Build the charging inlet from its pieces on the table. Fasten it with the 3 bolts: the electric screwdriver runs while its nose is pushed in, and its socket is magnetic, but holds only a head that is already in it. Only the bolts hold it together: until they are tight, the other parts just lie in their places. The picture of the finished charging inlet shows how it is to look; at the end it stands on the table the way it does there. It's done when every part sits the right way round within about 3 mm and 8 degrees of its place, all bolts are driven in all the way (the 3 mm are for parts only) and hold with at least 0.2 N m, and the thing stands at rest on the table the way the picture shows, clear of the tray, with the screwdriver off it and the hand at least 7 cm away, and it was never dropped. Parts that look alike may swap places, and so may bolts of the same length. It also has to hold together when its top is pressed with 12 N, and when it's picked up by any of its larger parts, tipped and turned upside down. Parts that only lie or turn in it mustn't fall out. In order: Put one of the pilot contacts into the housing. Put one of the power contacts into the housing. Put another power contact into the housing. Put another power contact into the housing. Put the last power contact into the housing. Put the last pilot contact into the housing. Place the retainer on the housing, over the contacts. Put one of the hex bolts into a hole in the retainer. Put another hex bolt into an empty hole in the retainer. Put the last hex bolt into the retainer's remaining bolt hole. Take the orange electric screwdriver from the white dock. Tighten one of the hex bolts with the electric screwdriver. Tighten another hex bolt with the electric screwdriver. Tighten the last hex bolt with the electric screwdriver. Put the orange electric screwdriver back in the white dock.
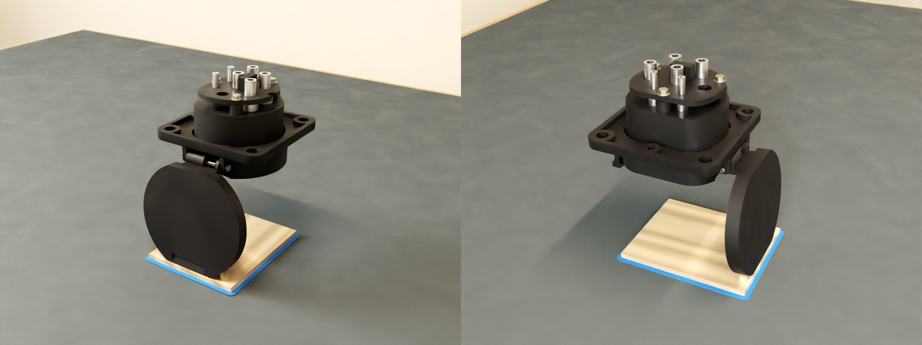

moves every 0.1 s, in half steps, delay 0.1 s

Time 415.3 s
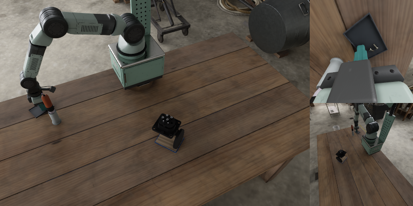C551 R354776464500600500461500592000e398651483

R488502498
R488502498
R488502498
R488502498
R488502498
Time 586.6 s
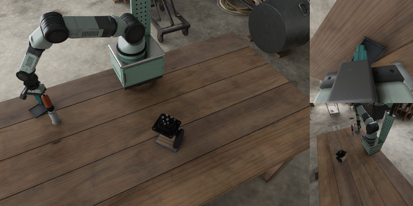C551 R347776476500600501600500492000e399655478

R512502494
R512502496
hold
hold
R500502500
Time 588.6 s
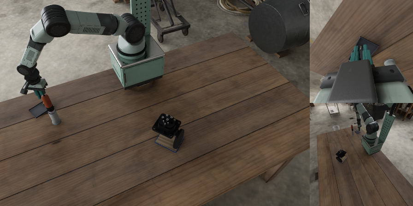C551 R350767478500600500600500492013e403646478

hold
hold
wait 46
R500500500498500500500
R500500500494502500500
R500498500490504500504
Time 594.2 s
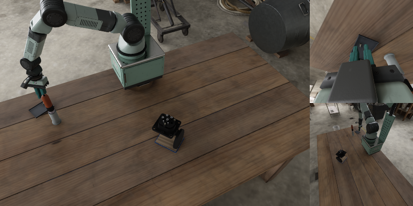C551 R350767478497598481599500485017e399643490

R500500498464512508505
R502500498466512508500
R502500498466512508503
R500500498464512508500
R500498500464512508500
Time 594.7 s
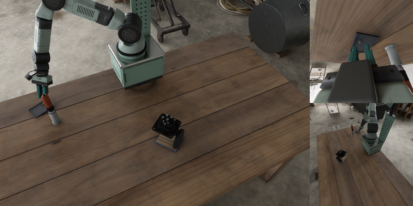C551 R351767477487587453597500474021e392644522

R498498500466512510500
R498496500468512510500
R496496500472510510500
R498496500478508508500
R498498498486506506506
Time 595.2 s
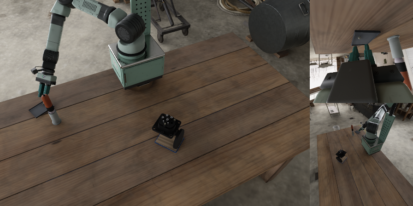C551 R350767477475570433594500465020e394665563

R500500500492504504500
hold
R500500500
R500500500500500500497
R500500500
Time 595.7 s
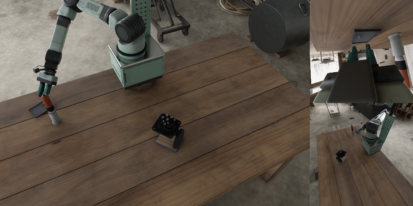C551 R350766477472566430593500463026e398675573

hold
hold
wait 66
R500502498500500500496
R498506494
R494514488500500500488
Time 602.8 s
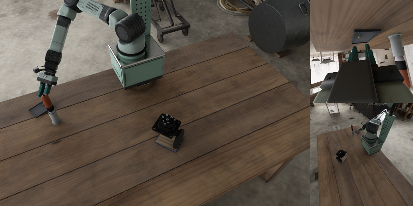C551 R350767477472566430593500463023e398676573

R490522480
R490526480
R494522486
R498514494
hold
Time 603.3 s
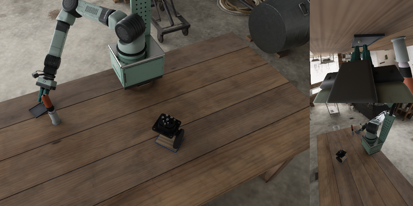C551 R348772473472566430593500463011e395682570

hold
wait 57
R500502500
R500504500
R500506500
R500508500
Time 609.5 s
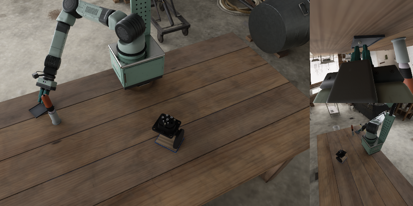C551 R348773473472566430593500463011e396683570

R500510502
R500512502
R500510500
hold
R500502500
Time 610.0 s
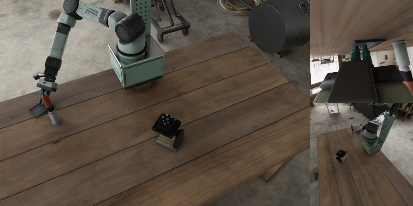C551 R348775473472566430593500463011e396685570

hold
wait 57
R500502500500500500489
hold
hold
hold
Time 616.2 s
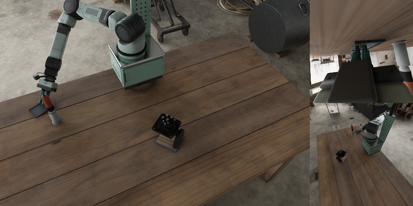C551 R348775473472565430593500463009e396686570

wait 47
R500494498
R500484498
R502460498500498500500
R508440498
R524424492502490498500
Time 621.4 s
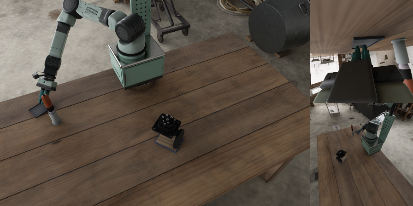C551 R349772473472565430593500463008e396682570

R544422486506482496500
R562436478508472498500
R576464476510466498500
R580486476512462498500
R580492474512460498500
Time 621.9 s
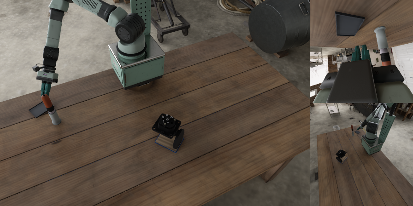C551 R361756469485569430598500480008e395653557

R580496474512462498500
R580496474512462498500
R578496476512462500500
R576494476512462502500
R574494478512462502500
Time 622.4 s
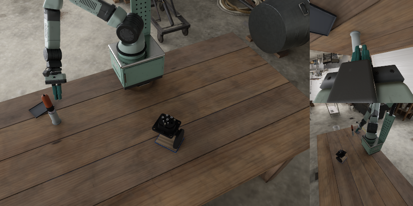C551 R381754463509577436599500514008e396638535

R570494480510462502500
R572494482510462502500
R574492484510462504500
R570492486510462506500
R568492488510462506500
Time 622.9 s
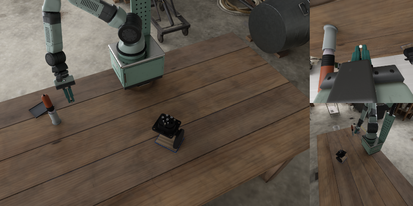C551 R400752458526583450589500546008e400630518

R564492488510464506500
R562490488508462506500
R562490488508462506500
R558490490508464506500
R558490490506464508500
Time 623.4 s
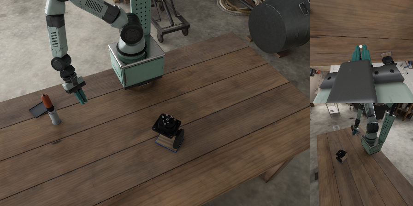C551 R417750455535588467568500573008e408623502

R558490492506462508500
R556490492506462510500
R554488494506464508500
R552488494504464508500
R554486494504462510500
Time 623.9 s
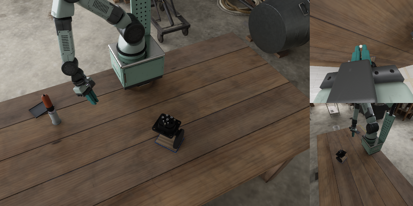C551 R432747453536592485540499591008e420617490

R552488494502462510500
R548490492502464510500
R550490494502462510500
R548488494500462510500
R546488494500464510500e544486486
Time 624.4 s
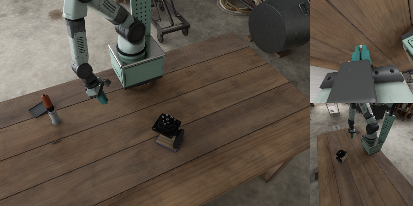C551 R445744451531595498507499600008e434612481

R546490494500464508500
R546490494498462508500
R544490492498462510500
R542490492498464510500
R544492492496462510500
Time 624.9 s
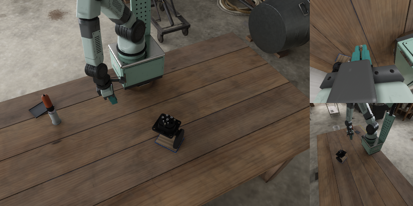C551 R457741450521597506474500597008e446609477

R540490494496462508500
R538488494496462508500
R538488494494464508500
R540488492494464508500
R538488492494464508500
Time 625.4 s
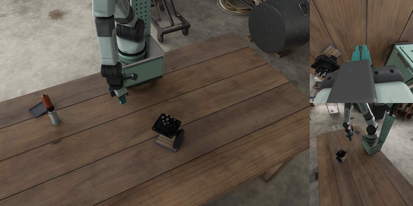C551 R468739448511599508443500582008e459606476

R538488492494462508500
R538488492492462506500
R540488494492462506500
R540486494492462504500
R538486494492464504500
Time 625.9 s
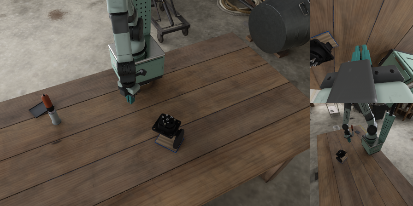C551 R478735446502600504419500558008e469603478

R538486494492464504500
R540486492490462504500
R540486490490462504500
R542488492490462502500
R540488492490464502500
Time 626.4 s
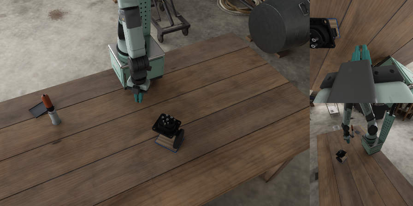C551 R488732444498600496404500528008e476601482

R538488492490464500500
R540488492490464500500
R540488492490462500500
R542486492490462500500
R544486492490462498500
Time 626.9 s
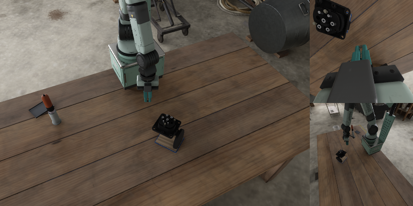C551 R498729442500599486400500494008e479600486

R544490490490464498500
R544494488488464496500
R542510478486470494500
R538526468482478492500
R530538462482488492500
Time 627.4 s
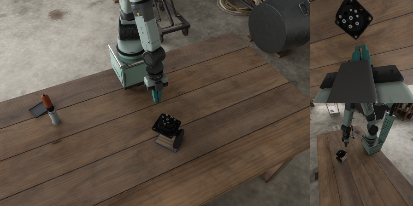C551 R508726439508597478406500465008e482600486

R522542462484496492500
R514536468488500494500
R506526478
R502514488
hold
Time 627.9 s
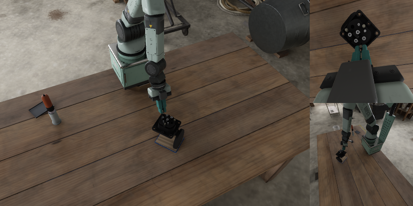C551 R515737430516593467409500458008e499606480

hold
hold
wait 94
R502502500492500500500
R502502500484500498500e566512526
R502502498482500496500
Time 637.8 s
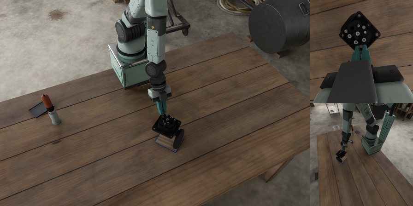C551 R515737430516592464409499458008e502607480

R500502496484500494500
R498504498488500496500
R500504500
R500506500
R500506498
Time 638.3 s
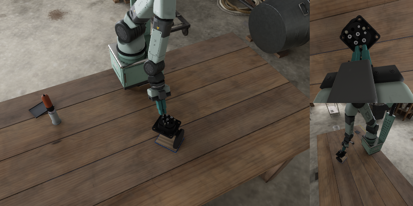C551 R515738429518587454409497458008e513610483

R500508500
R500510500
R500508500
hold
hold
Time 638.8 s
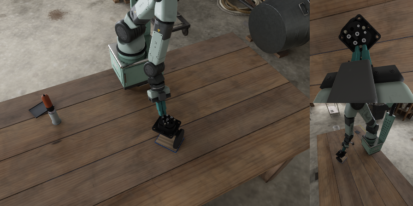C551 R515740429518587454409497458008e514612481

hold
hold
hold
hold
hold
hold
R500500500500500500514
R500500500500500500503
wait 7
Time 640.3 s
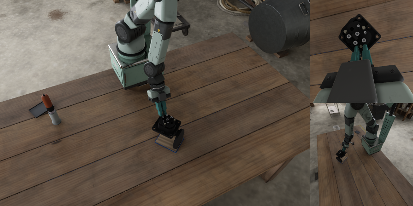C551 R515740429518587454409497458011e514612481

hold
hold
hold
hold
hold
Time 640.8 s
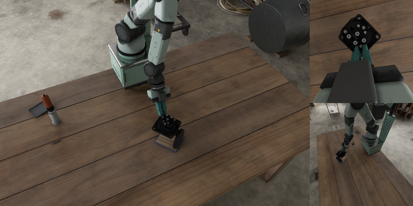C551 R515740429518587454409497458011e514612481

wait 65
R500492502502500502500
R498482504
R494464512508500502500
R488448518512502504503
R466448516514512506500
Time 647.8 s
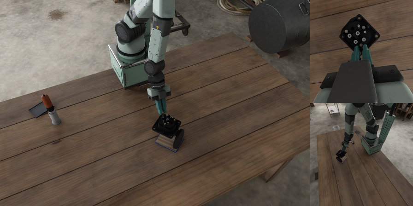C551 R515737430517589457409498458011e510608484

R440462512516524508500
R422482506516532506500
R418494502512536502505
R416500502510538502500
R418500500510536502503
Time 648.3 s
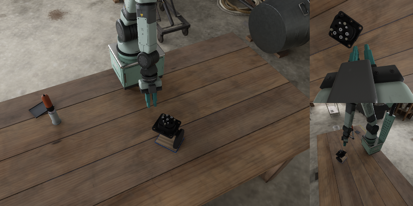C551 R500728433506594466402498478019e490600488

R422498500510536500500
R422498502508538500500
R428496502508536500500
R428496504508538500504
R430496504508538498500
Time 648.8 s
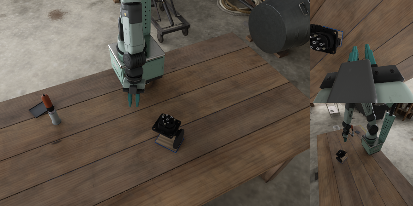C551 R479728433495596474401498511022e479599487

R432496504506536498503
R434494504506536498500
R438490504506538498500
R436490504506538498500
R438492508504538498504
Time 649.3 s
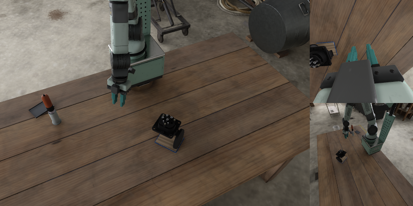C551 R462726435490598482410498543029e471599487

R440494508504538498500
R440492508504538496500e474502502
R442490506504538496500
R444490508502538498503
R448490506502536498500
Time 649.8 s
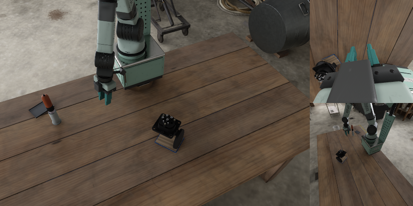C551 R446724436488599490430499571033e465599488

R446488506502538498500
R448486508502538496500
R450486508502538496504
R450486506502536498500
R450488506502536498500
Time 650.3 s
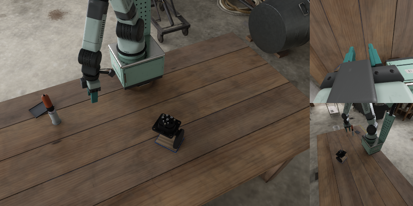C551 R434721438488599495455499589041e461600488

R448490506500538496500
R446492506500538496504
R446494506500536498500
R444494506500538498500
R444492506500538496500
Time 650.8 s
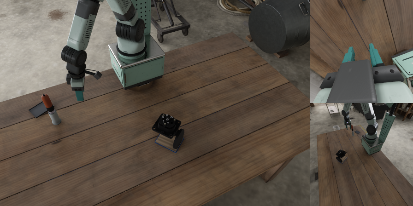C551 R419718440491600500490499600044e457601486

R446492506500538496505
R446492508500538498500e474510496
R446494508500536498500
R444496508498538496500
R444496506498538496504
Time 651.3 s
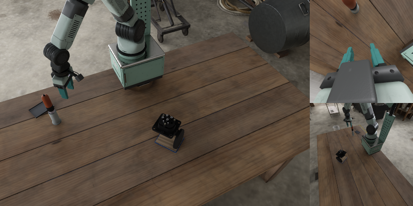C551 R405716442494600503525499597049e451604484

R442496508498538498500
R440496508498536498503
R438496506498536496500
R438496506498538496500
R440496506498538498500
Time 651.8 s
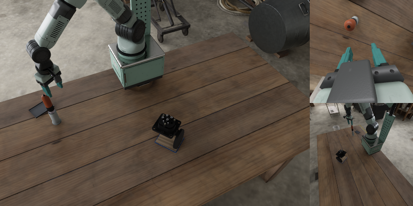C551 R389715443498600502556499583056e443608481

R442500508498536498504
R452510506496530500500
R462524506498524500500
R478528502498514500500
R492526500
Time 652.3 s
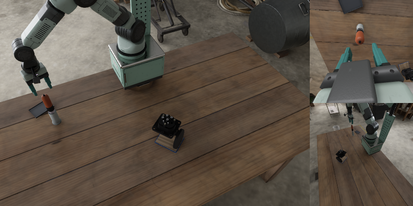C551 R376717445500600500578499563060e435614478

hold
R500506498
hold
R500500500
hold
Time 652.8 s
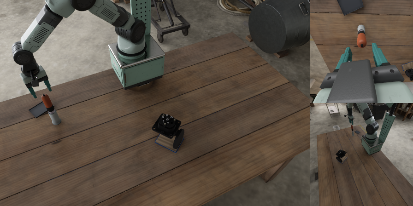C551 R375720445500600500579500561060e433616476

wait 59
R500502500500500500503
R500508500
R502520500500500500494
R502538500
R502554502500500500486
R502566502
